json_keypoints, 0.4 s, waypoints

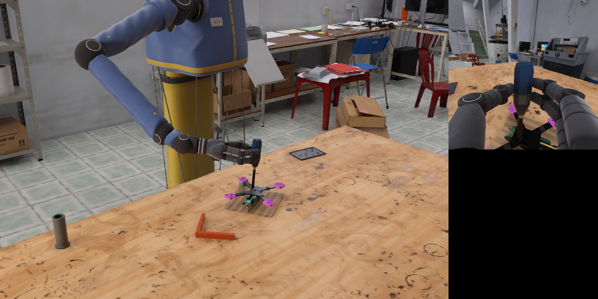R 796 -467 197, 71 70 -12, 70 -71 0, 28, tips 0 -27 176, 15 24 178, -15 24 178. Base. Camera 1926 -1695 893, -67 64 -38, 69 72 0
{"arm": {"points": [711.2, -550.7, 211.3, 779.3, -450.1, 197.0, 812.9, -484.1, 196.9], "thumb": [0.0, -26.7, 176.3], "index": [15.2, 23.6, 177.7], "middle": [-15.2, 23.6, 177.5]}, "base": [0.0, 0.0, 0.000]}

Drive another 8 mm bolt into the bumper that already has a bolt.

{"arm": {"points": [767.4, -494.5, 255.1, 829.2, -410.7, 193.1, 852.5, -434.5, 193.1], "thumb": [0.0, -3.7, 167.5], "index": [15.2, 4.4, 170.6], "middle": [-15.2, 4.8, 170.7]}}
